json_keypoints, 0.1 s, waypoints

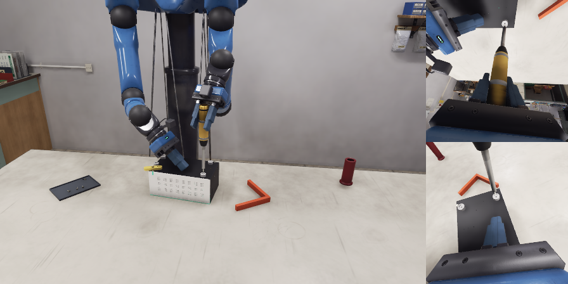R 574 141 115, 20 69 -70, 96 -27 1, 0. L 617 208 281, 60 -22 -77, 35 94 0, 34. Base. Camera 1505 341 609, -91 -10 -39, -11 99 1
{"right": {"points": [550.4, 58.9, 198.9, 564.4, 143.8, 114.6, 583.6, 138.5, 114.8]}, "left": {"points": [545.5, 234.2, 373.8, 626.3, 233.1, 281.0, 607.5, 182.3, 281.1]}, "base": [0.0, 0.0, 0.000]}

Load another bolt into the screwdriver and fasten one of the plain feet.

{"right": {"points": [550.7, 59.4, 196.1, 564.4, 143.9, 111.3, 583.9, 138.5, 111.5]}, "left": {"points": [546.1, 235.2, 373.2, 625.1, 228.6, 280.3, 609.5, 187.2, 280.5]}, "base": [0.0, -0.4, 0.000]}
